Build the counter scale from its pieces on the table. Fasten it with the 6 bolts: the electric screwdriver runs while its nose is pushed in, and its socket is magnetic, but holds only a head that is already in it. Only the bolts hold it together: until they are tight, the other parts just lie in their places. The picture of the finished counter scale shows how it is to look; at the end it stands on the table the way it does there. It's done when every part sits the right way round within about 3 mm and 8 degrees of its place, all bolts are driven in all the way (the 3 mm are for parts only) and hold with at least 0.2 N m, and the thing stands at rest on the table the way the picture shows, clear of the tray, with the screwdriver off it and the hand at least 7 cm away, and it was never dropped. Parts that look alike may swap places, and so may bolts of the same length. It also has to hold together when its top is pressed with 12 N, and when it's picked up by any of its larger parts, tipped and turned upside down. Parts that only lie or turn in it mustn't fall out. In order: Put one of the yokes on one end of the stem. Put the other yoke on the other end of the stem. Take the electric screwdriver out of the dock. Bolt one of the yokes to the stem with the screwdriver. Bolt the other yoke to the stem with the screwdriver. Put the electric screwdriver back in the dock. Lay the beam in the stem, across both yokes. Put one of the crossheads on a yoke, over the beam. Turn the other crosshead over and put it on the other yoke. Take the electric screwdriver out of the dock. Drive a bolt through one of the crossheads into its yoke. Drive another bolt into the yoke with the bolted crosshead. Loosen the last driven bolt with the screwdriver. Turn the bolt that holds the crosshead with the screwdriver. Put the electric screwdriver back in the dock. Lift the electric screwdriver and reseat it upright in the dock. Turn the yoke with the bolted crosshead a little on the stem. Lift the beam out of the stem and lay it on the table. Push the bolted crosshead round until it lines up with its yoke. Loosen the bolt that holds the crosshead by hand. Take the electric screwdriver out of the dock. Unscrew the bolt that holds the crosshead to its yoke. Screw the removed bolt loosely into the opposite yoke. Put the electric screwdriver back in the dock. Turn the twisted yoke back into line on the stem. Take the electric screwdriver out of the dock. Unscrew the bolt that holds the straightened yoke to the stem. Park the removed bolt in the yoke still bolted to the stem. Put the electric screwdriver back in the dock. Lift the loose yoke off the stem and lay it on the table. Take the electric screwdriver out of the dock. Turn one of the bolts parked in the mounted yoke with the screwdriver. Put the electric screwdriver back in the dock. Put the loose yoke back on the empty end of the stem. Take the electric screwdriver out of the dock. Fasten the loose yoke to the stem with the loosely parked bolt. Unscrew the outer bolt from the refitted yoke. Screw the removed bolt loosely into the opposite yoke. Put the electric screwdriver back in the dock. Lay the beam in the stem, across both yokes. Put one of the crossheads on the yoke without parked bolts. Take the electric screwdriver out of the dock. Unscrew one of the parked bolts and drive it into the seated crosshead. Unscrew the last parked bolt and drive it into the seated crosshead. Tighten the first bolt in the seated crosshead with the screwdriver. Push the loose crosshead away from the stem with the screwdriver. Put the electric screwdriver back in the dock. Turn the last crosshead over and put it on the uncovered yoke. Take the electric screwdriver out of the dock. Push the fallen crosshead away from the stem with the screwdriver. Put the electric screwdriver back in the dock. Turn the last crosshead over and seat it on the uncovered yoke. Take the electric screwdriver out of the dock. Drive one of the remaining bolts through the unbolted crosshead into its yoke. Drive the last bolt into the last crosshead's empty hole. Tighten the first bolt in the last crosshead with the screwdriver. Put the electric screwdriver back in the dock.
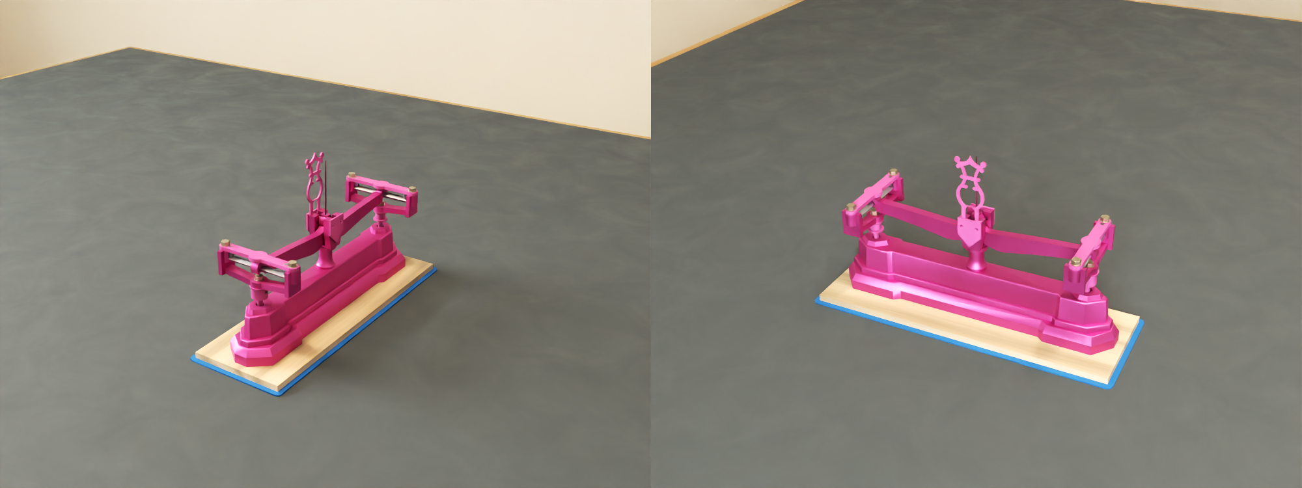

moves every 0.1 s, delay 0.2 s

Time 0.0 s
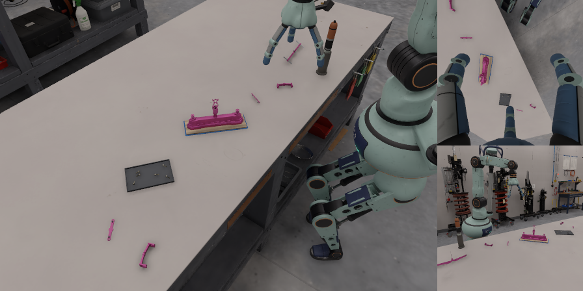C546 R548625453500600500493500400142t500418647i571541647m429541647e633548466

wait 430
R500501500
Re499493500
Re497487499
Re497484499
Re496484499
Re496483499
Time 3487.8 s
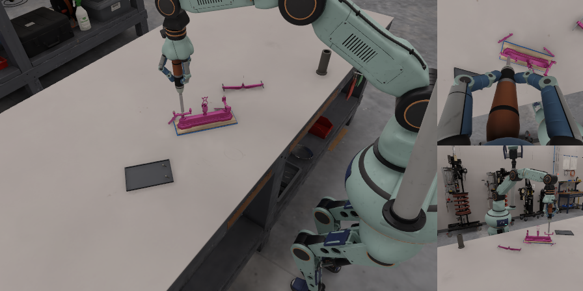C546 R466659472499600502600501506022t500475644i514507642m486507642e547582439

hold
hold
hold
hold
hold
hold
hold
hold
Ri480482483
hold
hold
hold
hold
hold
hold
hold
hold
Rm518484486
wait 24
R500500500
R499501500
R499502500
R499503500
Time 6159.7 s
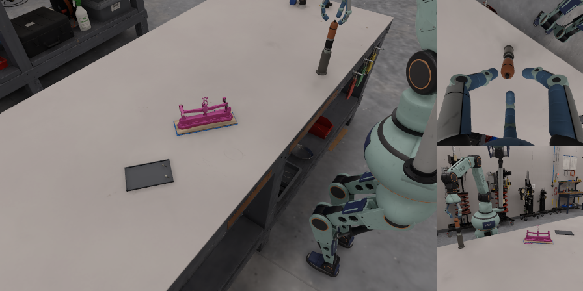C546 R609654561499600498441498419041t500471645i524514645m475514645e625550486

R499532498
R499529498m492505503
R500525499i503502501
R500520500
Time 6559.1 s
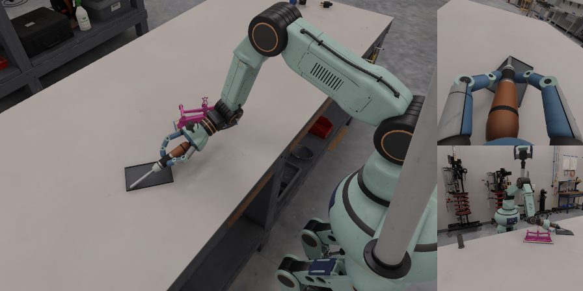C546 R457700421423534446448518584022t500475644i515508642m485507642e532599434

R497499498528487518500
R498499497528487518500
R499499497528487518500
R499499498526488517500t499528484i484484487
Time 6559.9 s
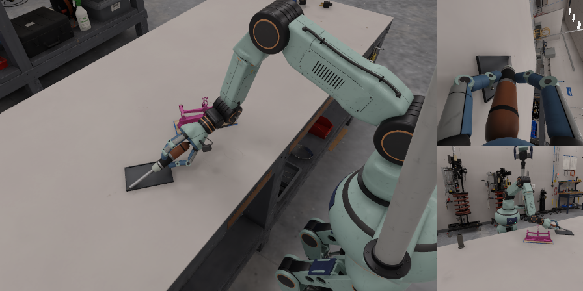C546 R456698420424537447441428535022t500475644i515507642m485507642e532596433

R504489507499499499500t499527485
R499486510493498493500t499527485
R492484513488496487500t499527485
R484480514486494480500
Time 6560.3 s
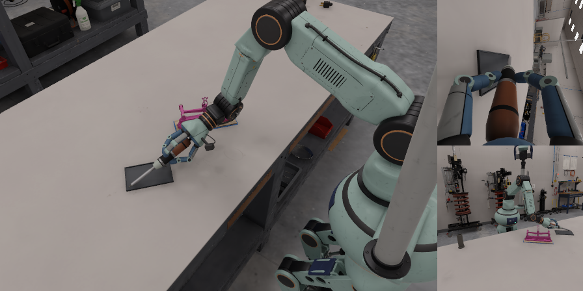C546 R458696422425537446441426531022t500475644i515507642m485507642e534593433

R479476514486494474500t499527485
R477473509491496470500t499527485
R476471502497499468500t499527485
R476470495502503468500t499527485
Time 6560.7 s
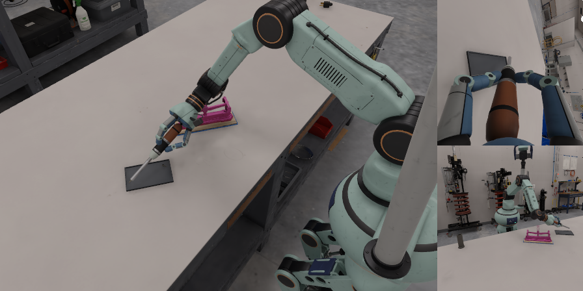C546 R452687427442545433420453538022t500475644i515507642m485507642e534594434

R477471491506506469500t499528485
R480474487510510471500
R482476482512513473500t499528485
R484480479513516475500t499528484
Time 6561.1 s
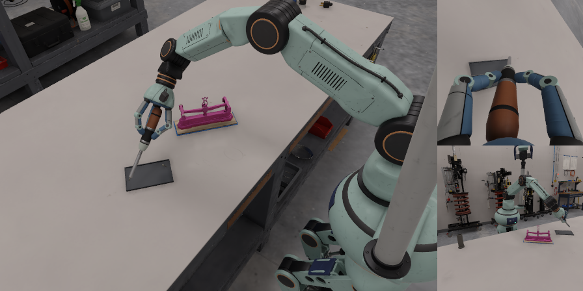C546 R441674425471572437409499541022t500475644i515507642m485507642e528592423

R486484478515519477500t499528484
R487487476516521480500t499528484
R489489474517522483500t499528484
R490493473518523486500
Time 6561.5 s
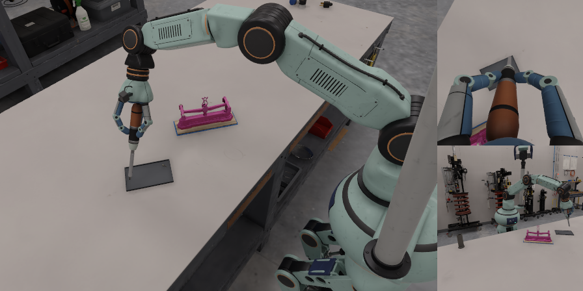C546 R435667417488591461426518564022t500475644i515507642m485507642e522592411

R492495473518523489500t499529484
R495497478515520492500t499529484
R497498484511515495500t499528484
R498500492506508498500t499528484
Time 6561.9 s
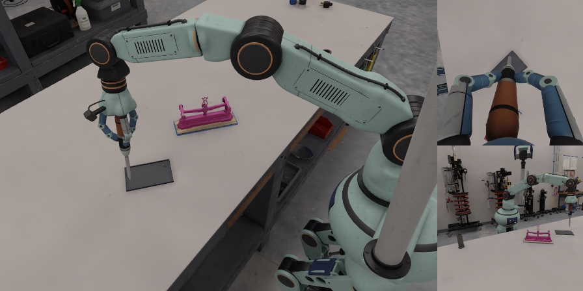C546 R432664407498599489455509589022t500475644i515507642m485507642e518593397

Rt499528484
Rt499528484
Rt499528484
Rt499528484
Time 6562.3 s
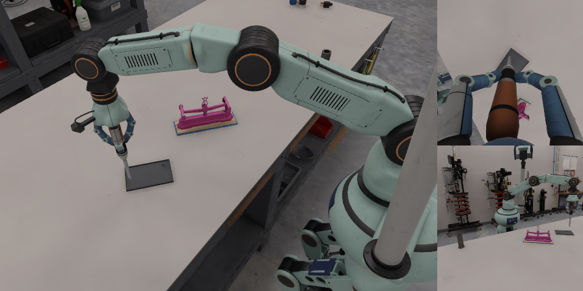C546 R431664404500600497465503594022t500475644i515507642m485507642e517594395

Rt499528484
Rt499528484
Rt499528484
Rt499528484
Rt499528484
Rt499528484
Rt499528484
Rt499528484
Rt499528484
Rt499528484
Rt499528484
Rt499528484
Rt499528484
Rt499528484
Rt499528484
Rt499528484
Rt499528484
Rt499528484
Rt499528484
Rt499528484
Rt499528484
Rt499528484
Rt499528484
Rt499528484
Rt499528484i483485487
Rt499528484
Rt499528484m521482482
Rt499528484
Rt499528484
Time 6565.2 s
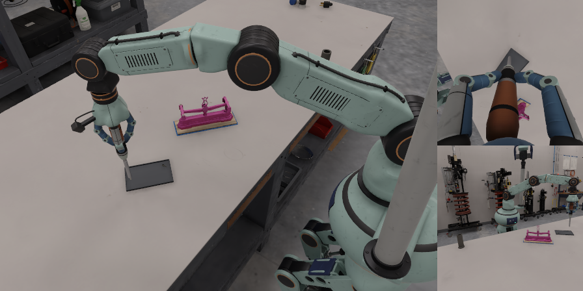C546 R431665404500600497465503593022t500475644i515507642m486507642e517594395

Rt499528484
Rt499528484
Rt499528484
Rt499528484
Rt499528484
Rt499528484
Rt499528484
Rt499528484
Rt499528484
Rt499528484
Rt499528484
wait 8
R503497502
R506495506499501500500
R512491512499502500500
R519488519499503499500
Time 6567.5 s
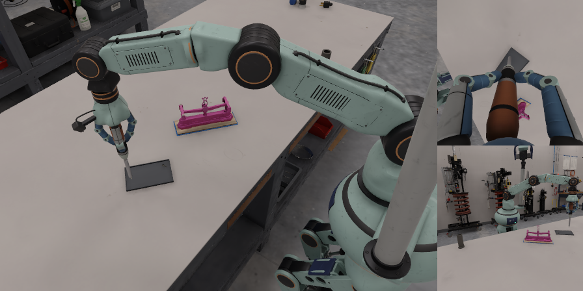C546 R432664405500600496465504594022t500475644i515507642m486507642e518592396

R525484525499504499500
R528484530499505499500m521481482
R532485533499506498500
R533486534500506498500
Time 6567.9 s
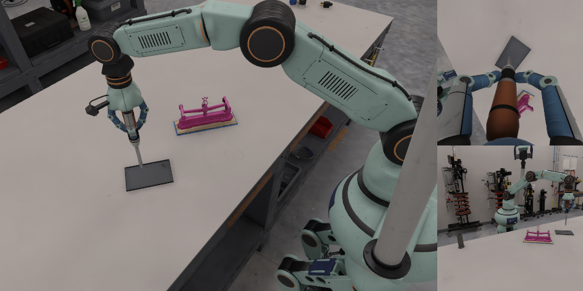C546 R442658416501600495471505596022t500475644i515507642m486507642e526580401

R534488535500507498500
R535489535500507498500
R535490534500507498500i482485487
R534491532500508499500
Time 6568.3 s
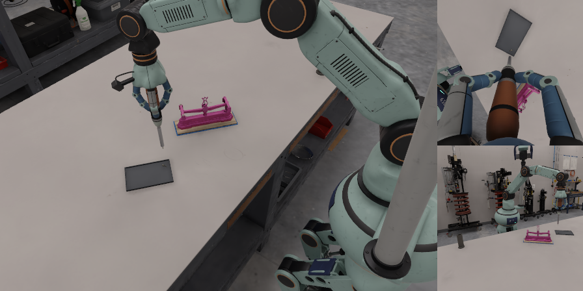C546 R455654429503600494480506598022t500475644i515507642m486507642e533572406

R534492533500509499500
R534492534501509499500
R535492534501508499500
R536492533501508499500
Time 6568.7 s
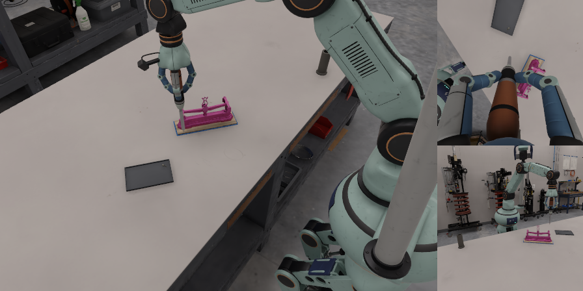C546 R472650446503600494494506600022t500475644i515507642m486507642e545562412

R537493533501509499500
R538493532501510500500
R537494532501510500500
R536497533501509500500
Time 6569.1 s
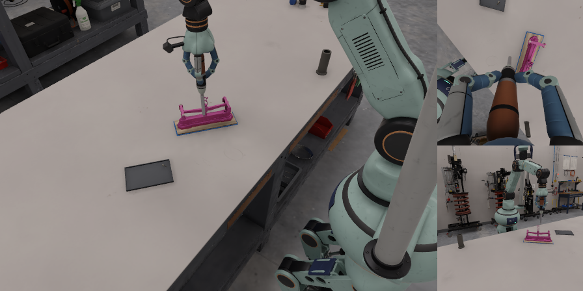C546 R488647461502600495508505600022t500475644i515507642m486507642e554557416

R533500531501509501500
R529501526502508501500
R523502518502506500500
R516503511501504500500
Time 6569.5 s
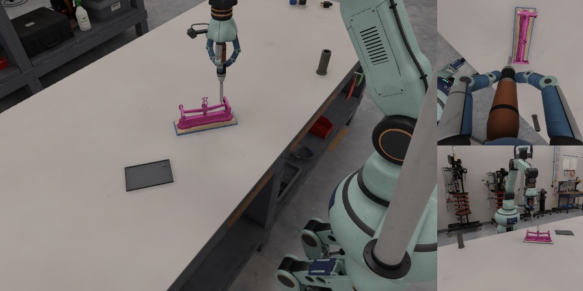C546 R503647474500600496521504598022t500475644i515507642m486507642e561555419

R509502506i482485486
hold
hold
hold
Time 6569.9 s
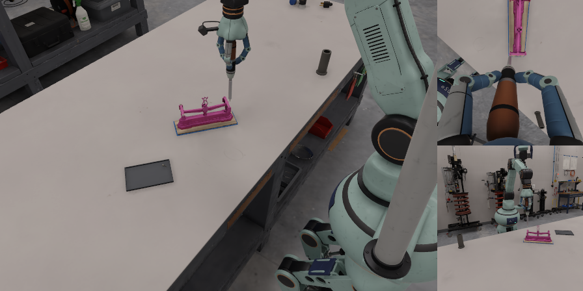C546 R507648478499600497525503597022t500475644i515507642m486507642e563554420

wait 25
Ri481485486
hold
hold
hold
hold
hold
hold
hold
hold
hold
hold
hold
hold
hold
hold
hold
hold
hold
hold
Rm522482482
hold
hold
hold
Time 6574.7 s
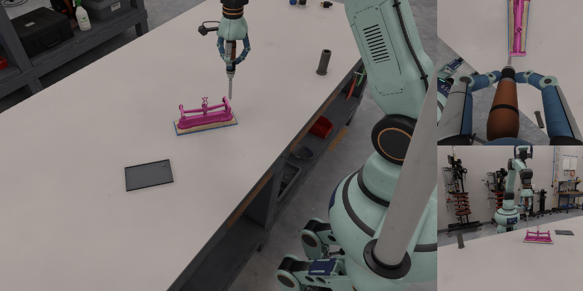C546 R507648478500600497524503597022t500475644i515508642m486507642e563554420

hold
R500500500
R500502501
R499503501
R499504500i481485485
R499505500m522482481
R500506500
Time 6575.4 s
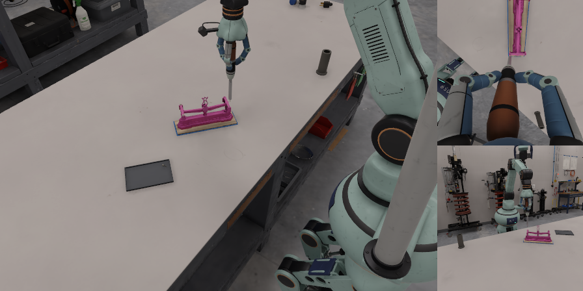C546 R507649478500600497524503597022t500475644i515508642m486507642e562555420

R500505500t499528485
R500504500
R499503500
R499503500
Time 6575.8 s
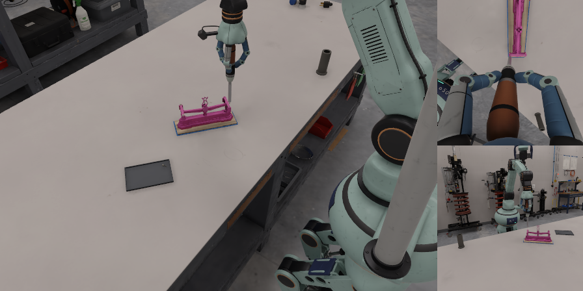C546 R507652478500600497524503597022t500475644i515508642m486507642e562555421

R499503500
R500504500
R501504500
R501503500
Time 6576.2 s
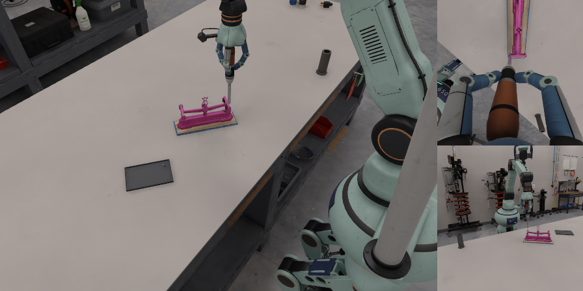C546 R506654478500600497524503597022t500475644i515508642m486507642e561556421

R500499500
Rt499527485
Rt499528485
hold
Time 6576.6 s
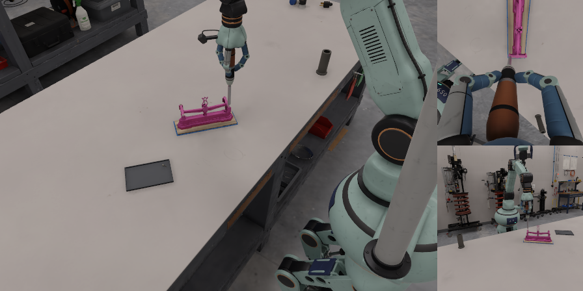C546 R507654478500600497524503597022t500475644i515507642m486507642e561556422

hold
hold
hold
hold
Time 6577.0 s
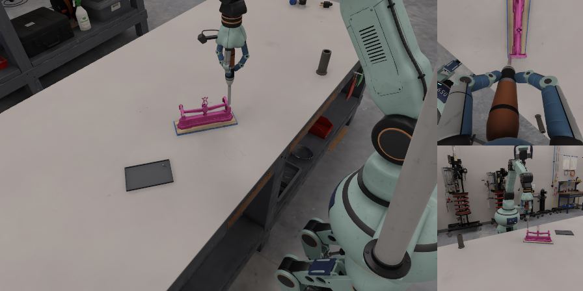C546 R506654478500600497524503597022t500475644i515507642m486507642e561556422

hold
hold
hold
hold
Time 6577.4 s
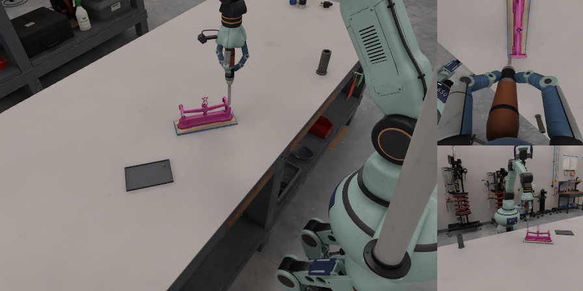C546 R506654478500600497524503597022t500475644i515507642m486507642e561556422

hold
hold
hold
hold
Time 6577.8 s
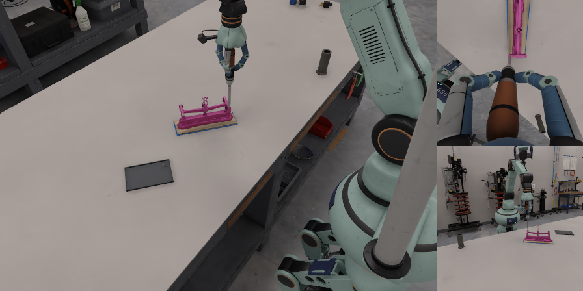C546 R506654478500600497524503597022t500475644i515507642m486507642e561556422

hold
hold
hold
hold
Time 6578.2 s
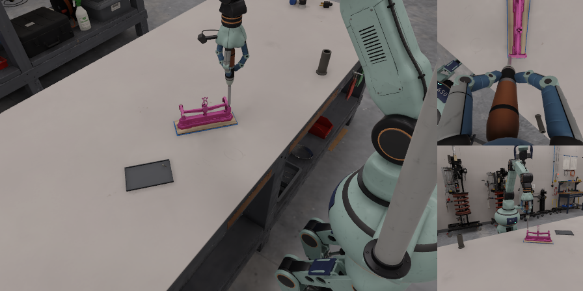C546 R506654478500600497524503597022t500475644i515507642m486507642e561556422

hold
hold
hold
hold
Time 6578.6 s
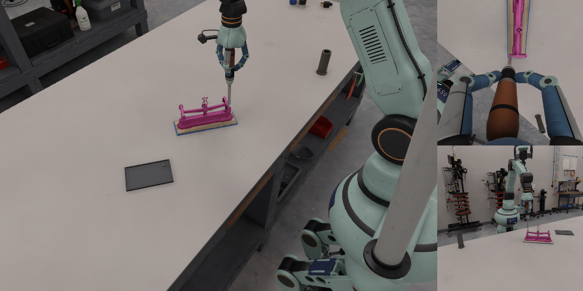C546 R506654478500600497524503597022t500475644i515507642m486507642e561556422

hold
hold
hold
R500498500
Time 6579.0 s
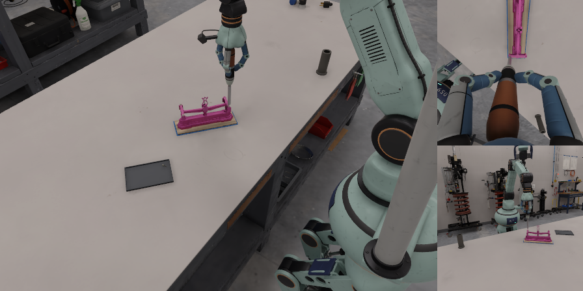C546 R506654478500600497524503597022t500475644i515507642m486507642e561556422

R500497500
R500497499
R500498498
R500500498
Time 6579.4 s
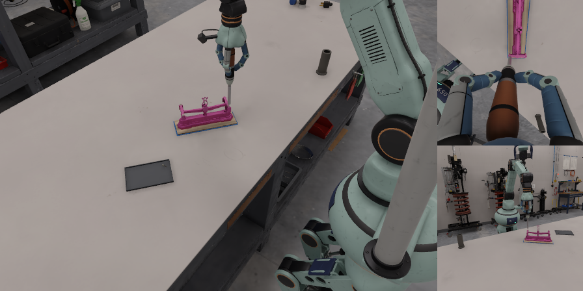C546 R506654478500600497524503597022t500475644i515507642m486507642e561556421

R500501499
R500502500
R500502500
R500502500
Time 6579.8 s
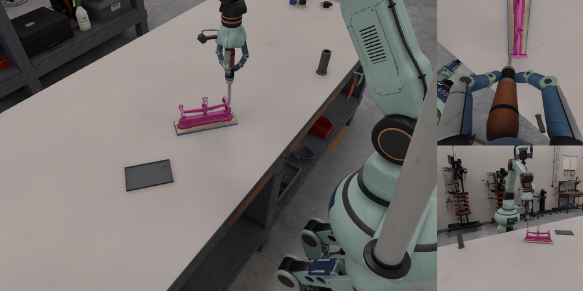C546 R506654477500600497524503597022t500475644i515507642m486507642e561556421

R500502500
R500502500
R500502500
R500502500
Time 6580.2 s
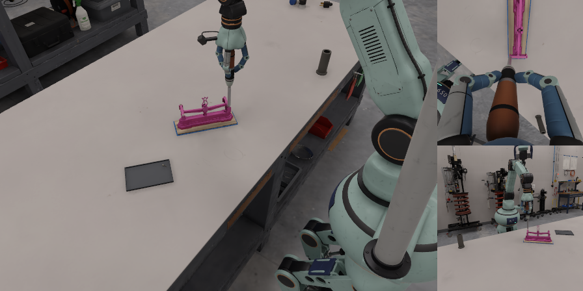C546 R506656478500600497524503597022t500475644i515507642m486507642e561556422

R500502500
R500499500
Rt499527485
hold
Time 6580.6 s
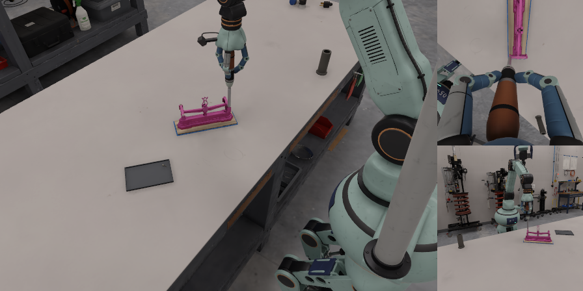C546 R506656478500600497524503597022t500475644i515507642m486507642e560557422

hold
hold
hold
hold
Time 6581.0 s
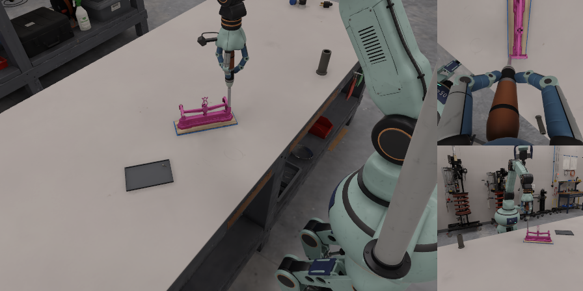C546 R506656478500600497524503597022t500475644i515507642m486507642e560557422

hold
hold
hold
hold
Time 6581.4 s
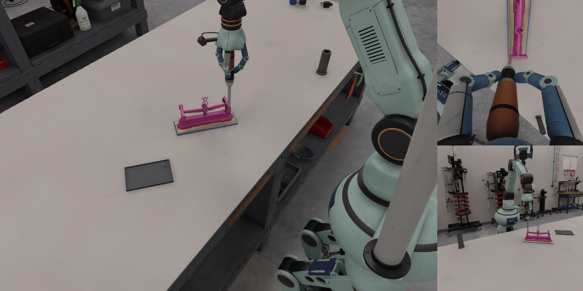C546 R506656478500600497524503597022t500475644i515507642m486507642e560557422

hold
hold
hold
hold
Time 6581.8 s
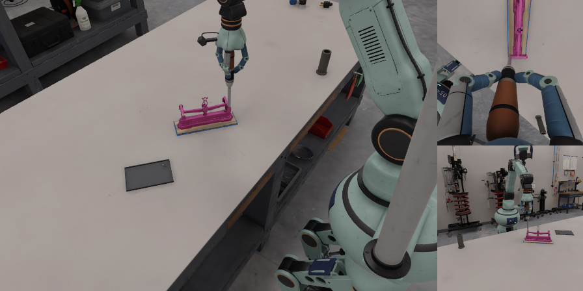C546 R506656478500600497524503597022t500475644i515507642m486507642e560557422

hold
hold
hold
hold
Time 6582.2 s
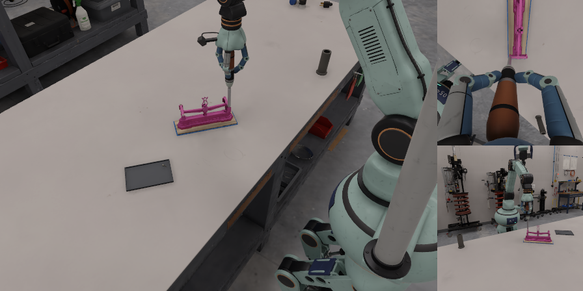C546 R506656478500600497524503597022t500475644i515507642m486507642e560557422

hold
hold
hold
hold
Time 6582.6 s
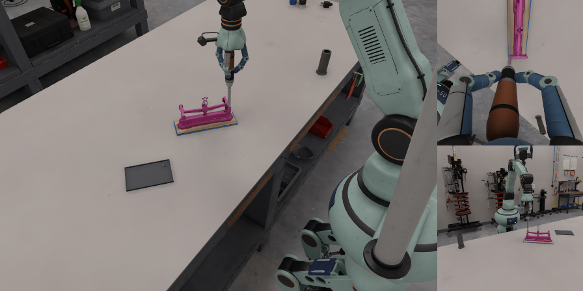C546 R506656478500600497524503597022t500475644i515507642m486507642e560557422

Ri480485485
hold
hold
hold
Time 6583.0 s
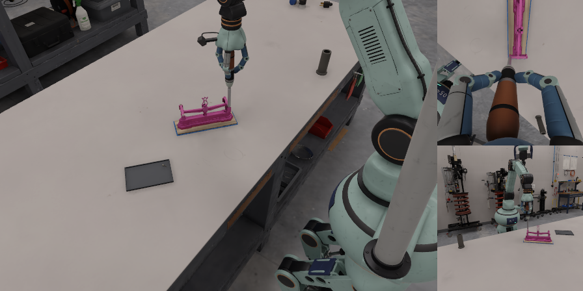C546 R506656478500600497524503597022t500475644i515507642m486507642e560557422

hold
hold
hold
hold
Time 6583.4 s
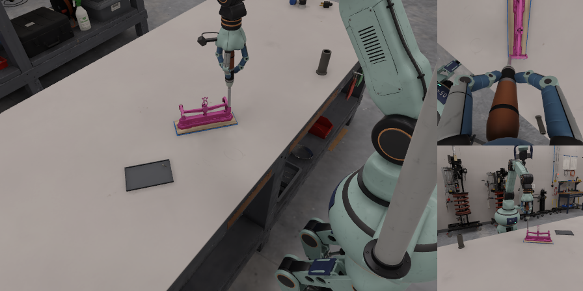C546 R506656478500600497524503597022t500475644i515507642m486507642e560557422

hold
hold
hold
hold
